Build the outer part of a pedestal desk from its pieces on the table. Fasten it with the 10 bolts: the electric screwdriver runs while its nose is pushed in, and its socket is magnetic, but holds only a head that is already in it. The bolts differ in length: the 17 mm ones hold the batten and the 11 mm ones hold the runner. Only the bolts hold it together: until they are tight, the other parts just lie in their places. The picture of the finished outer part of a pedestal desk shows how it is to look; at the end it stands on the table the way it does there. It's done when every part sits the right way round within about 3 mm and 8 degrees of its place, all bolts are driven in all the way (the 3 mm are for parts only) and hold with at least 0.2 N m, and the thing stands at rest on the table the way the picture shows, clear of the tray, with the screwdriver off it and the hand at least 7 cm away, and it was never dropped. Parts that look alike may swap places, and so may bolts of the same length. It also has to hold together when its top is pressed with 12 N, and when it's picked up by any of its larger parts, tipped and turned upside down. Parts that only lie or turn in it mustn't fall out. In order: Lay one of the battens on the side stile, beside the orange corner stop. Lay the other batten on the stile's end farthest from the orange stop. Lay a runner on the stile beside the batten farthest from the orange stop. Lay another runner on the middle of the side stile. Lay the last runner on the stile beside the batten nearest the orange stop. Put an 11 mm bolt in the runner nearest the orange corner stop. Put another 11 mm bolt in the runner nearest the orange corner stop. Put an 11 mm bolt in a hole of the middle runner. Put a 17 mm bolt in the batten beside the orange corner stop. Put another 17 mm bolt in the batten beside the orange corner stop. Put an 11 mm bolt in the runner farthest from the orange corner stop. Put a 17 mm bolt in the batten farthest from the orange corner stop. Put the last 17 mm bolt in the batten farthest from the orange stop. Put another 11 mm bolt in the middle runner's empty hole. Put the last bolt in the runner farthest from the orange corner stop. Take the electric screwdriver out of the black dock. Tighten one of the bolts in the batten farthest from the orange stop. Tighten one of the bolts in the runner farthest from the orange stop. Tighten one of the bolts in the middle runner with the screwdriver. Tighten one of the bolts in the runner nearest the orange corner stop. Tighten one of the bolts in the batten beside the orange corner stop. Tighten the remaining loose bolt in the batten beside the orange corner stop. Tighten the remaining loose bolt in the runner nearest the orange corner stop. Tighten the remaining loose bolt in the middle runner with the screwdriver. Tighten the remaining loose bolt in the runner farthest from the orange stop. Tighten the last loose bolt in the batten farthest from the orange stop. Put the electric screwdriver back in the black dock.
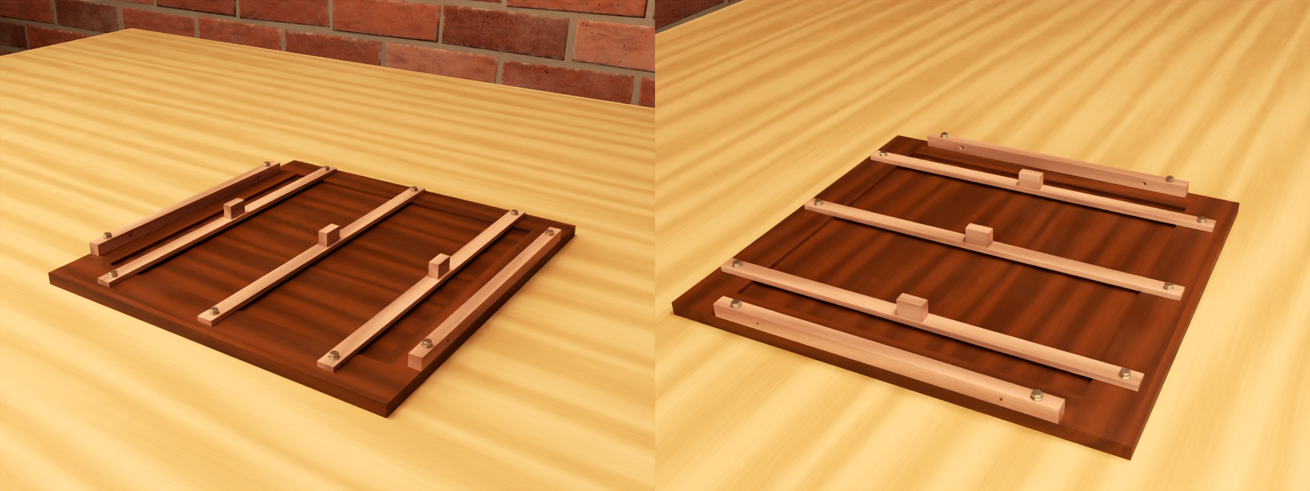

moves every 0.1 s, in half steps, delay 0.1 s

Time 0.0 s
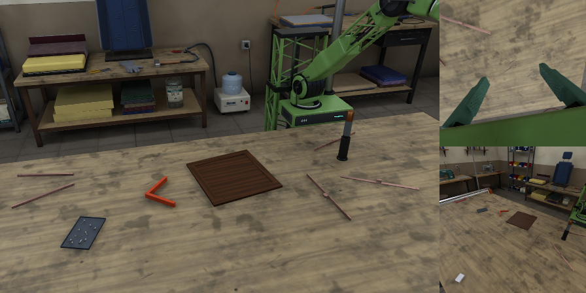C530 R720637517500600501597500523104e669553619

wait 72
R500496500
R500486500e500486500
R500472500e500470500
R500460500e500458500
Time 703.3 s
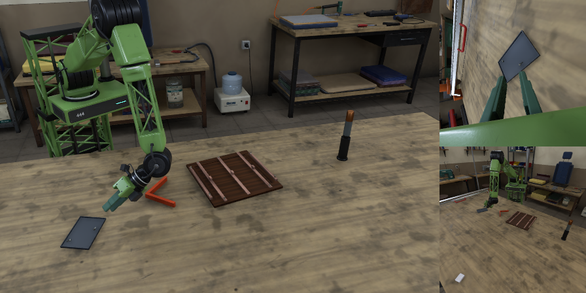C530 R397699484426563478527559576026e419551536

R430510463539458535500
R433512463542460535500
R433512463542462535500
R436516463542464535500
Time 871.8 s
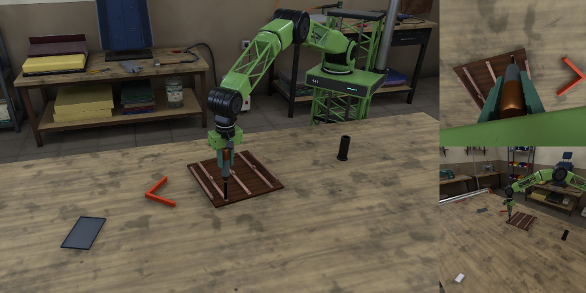C530 R501679521501600499408500460030e564576609

hold
R500512500
hold
hold
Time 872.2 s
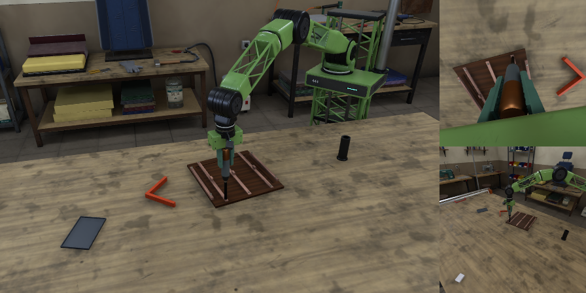C530 R501679521501600499408500460030e564576609

hold
hold
hold
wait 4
R501510502
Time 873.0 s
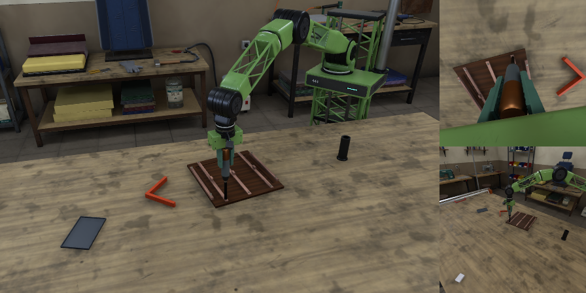C530 R501679521501600499408500460030e564576609

hold
R498506504497500497500
R494506505498500494500
R491504511493500492500
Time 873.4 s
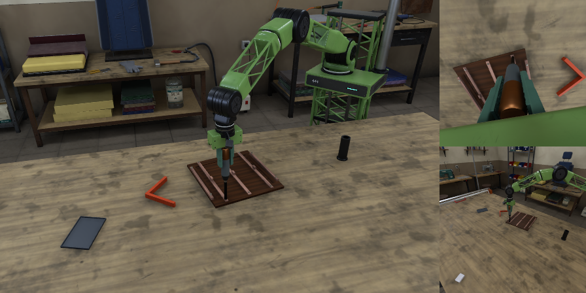C530 R501679522502600497408501460030e563575610

R488508513491500489500
R485506516489502488500
R483508517489502488500
R485508519491500489500
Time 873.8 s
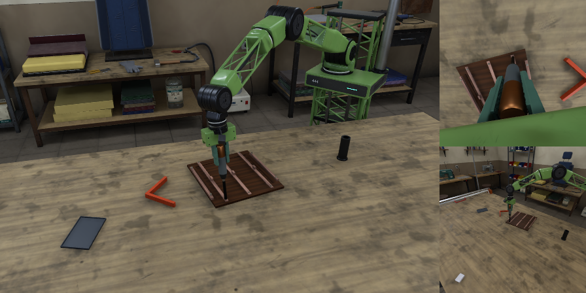C530 R498679524511599489408506460030e558573614

R485508519489500488500
R483512517489500488500
R483512517491500489500
R485512519491500489500
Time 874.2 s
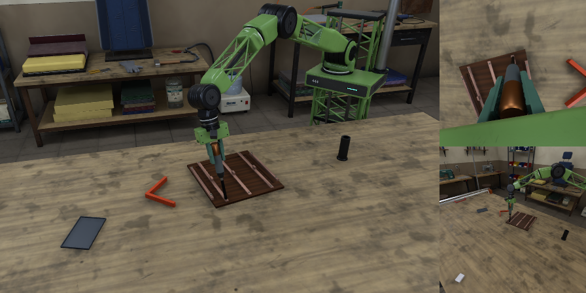C530 R494679528520596479409510459030e553572620

R486512518492500491500
R486508518493500492500
R488506513496500495500
R491496511497500497500
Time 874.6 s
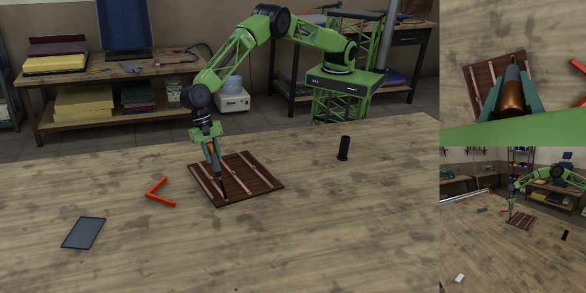C530 R492681531528591470410514458030e547573624

R494484508
R498472504
R500470500
R500476500
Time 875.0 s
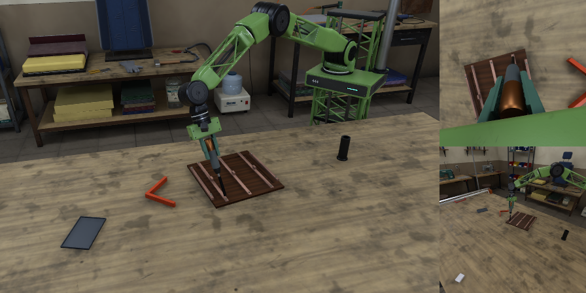C530 R491677532528591470410514458030e546572626

R500484500499500498500
hold
R498496501
hold
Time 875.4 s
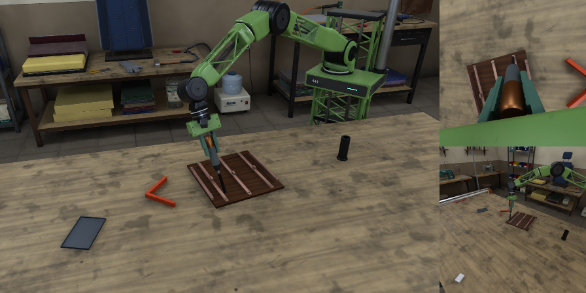C530 R491674532529591470410514458030e546570627

hold
hold
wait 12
R499496498504500502500
R499494496507500505500
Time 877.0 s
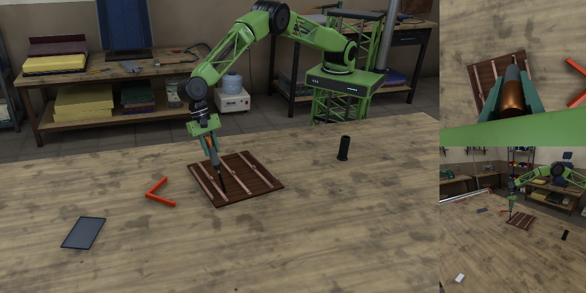C530 R491674532529591470410514458030e546570627

R496490490511500512500
R492486488515500517500
R492482485520500520500
R493480483521500521500
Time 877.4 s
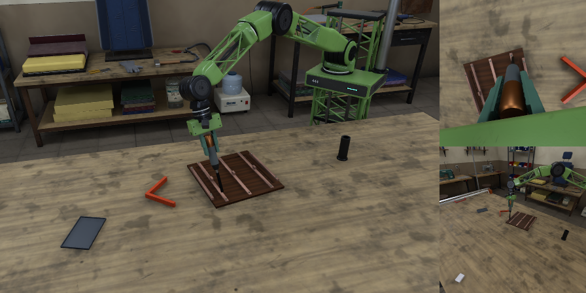C530 R490672530522595477410511459030e549571624

R493480483523500523500
R490482485521500521500
R491492487517500517500
R493498492512500514500
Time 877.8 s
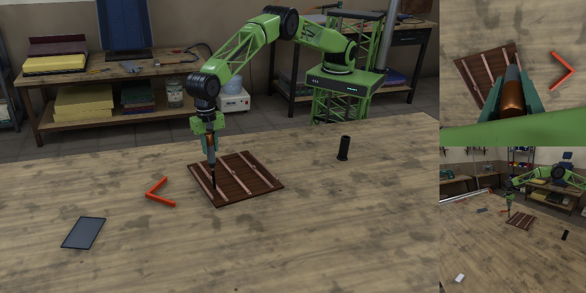C530 R488669527507599493408504460030e555574617

R496504495
R500506497503500503500
hold
hold
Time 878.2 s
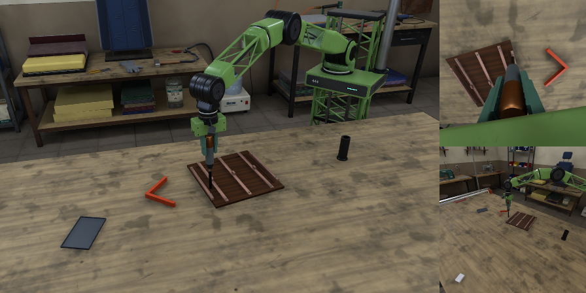C530 R487670526501600498408500460030e556578614

hold
hold
hold
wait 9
R500504497
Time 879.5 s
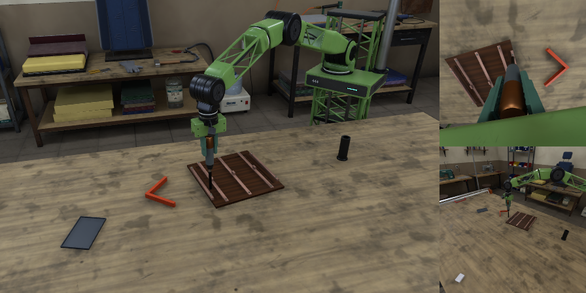C530 R487670526501600499408500460030e556578614

R503512492
R505516490
R503512495
R500508500
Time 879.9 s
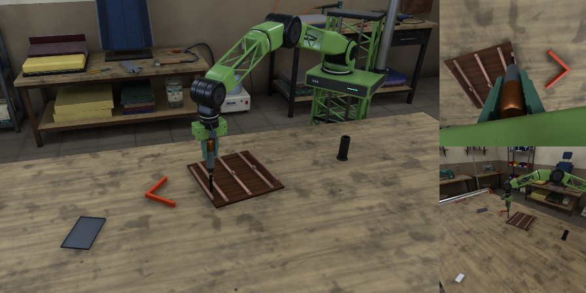C530 R488673524501600499408500460030e556580613

R500510500
R500510500
R500510500
R501508502
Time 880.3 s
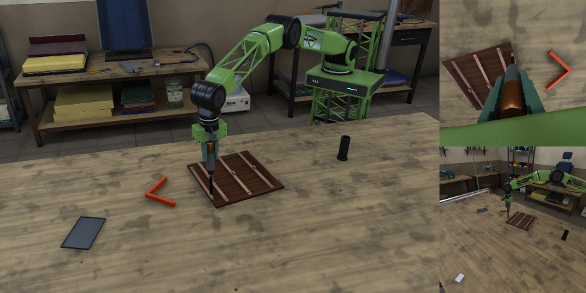C530 R487675524501600499408500460030e556581612

hold
R500508500
hold
hold
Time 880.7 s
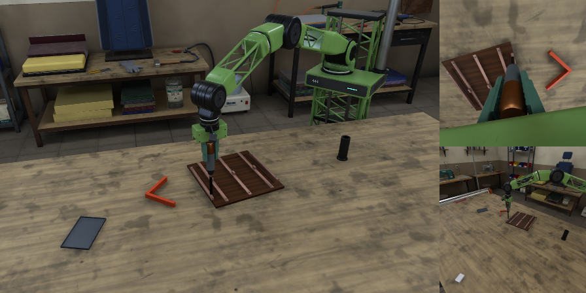C530 R488675524501600498408500460030e556581612

hold
R501506502
hold
R500508500
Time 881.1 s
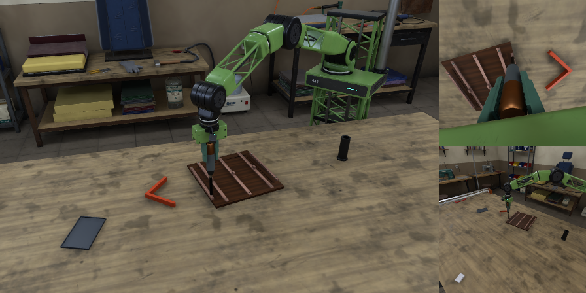C530 R487675525501600498408500460030e556581612

R500508500
hold
R500508500
R500510500
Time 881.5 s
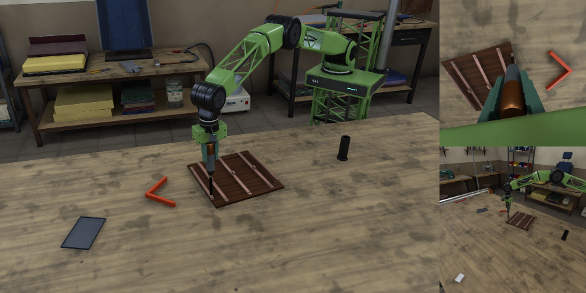C530 R487675524501600498408500460030e556581612

hold
hold
R501510502
hold
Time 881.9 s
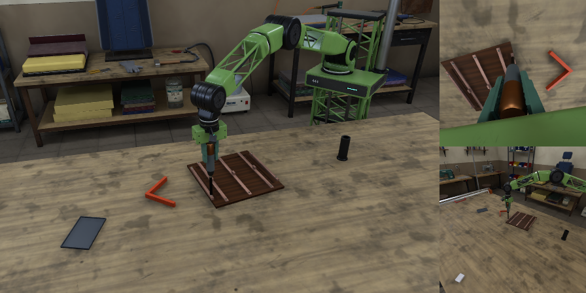C530 R487676524501600498408500460030e556582612

hold
R500510500
hold
hold
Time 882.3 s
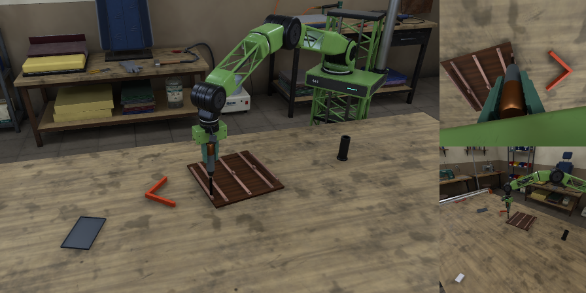C530 R487676524501600498408500460030e556581612

R500510500
hold
hold
R501510502
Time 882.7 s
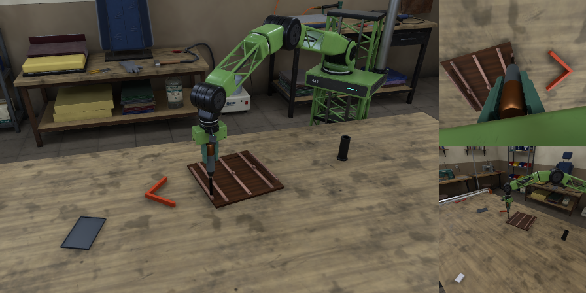C530 R487676524501600498408500460030e556582612

hold
R500510500
hold
hold
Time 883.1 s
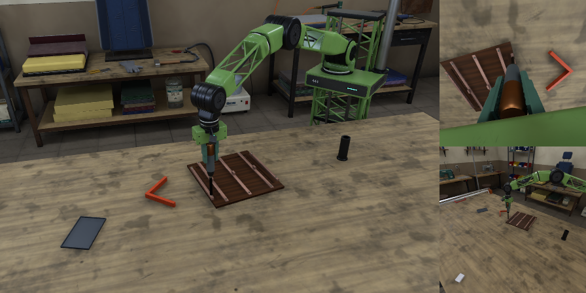C530 R487676524501600498408500460030e556582612

R501510502
hold
hold
R500510500
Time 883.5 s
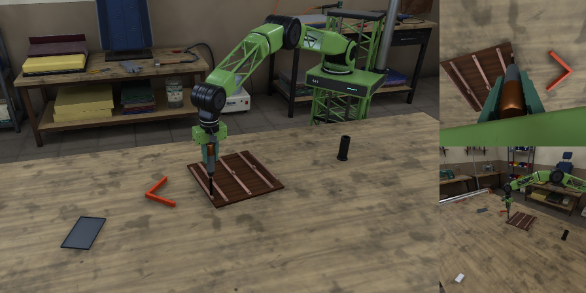C530 R487677525501600498408500460030e556582612

hold
hold
hold
R500512500
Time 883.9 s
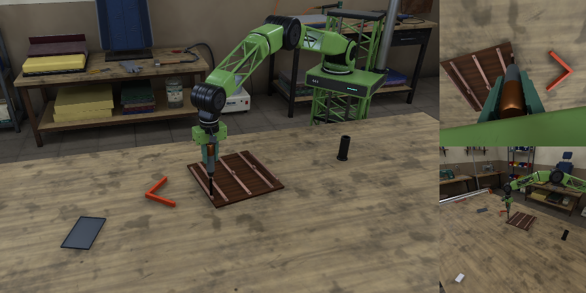C530 R487677524501600498408500460030e556582612

hold
hold
hold
hold
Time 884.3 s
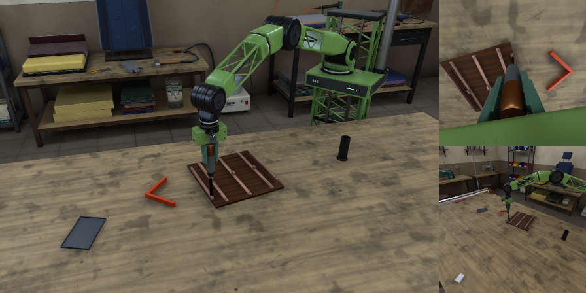C530 R487677524501600498408500460030e556582612

hold
hold
hold
hold
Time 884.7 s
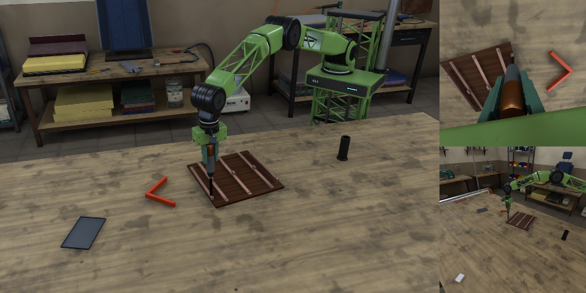C530 R487677524501600498408500460030e556582612

R501510502
hold
hold
R500510500
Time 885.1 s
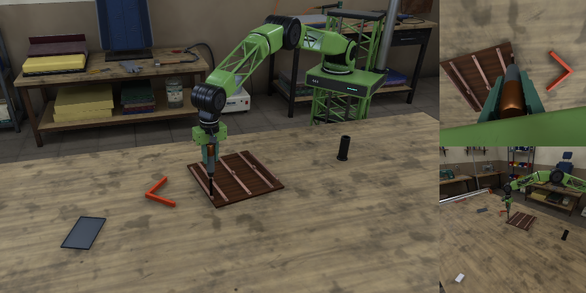C530 R488677525501600498408500460030e556582612

hold
R500512500
hold
hold
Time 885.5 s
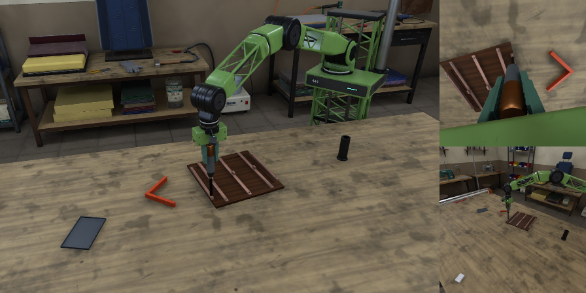C530 R487677524501600498408500460030e556582612

hold
hold
hold
hold
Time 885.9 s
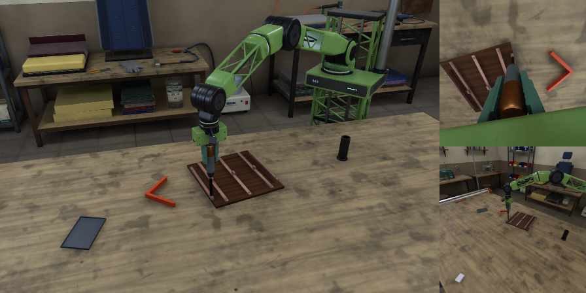C530 R487677524501600498408500460030e556582612

hold
hold
hold
R501510502
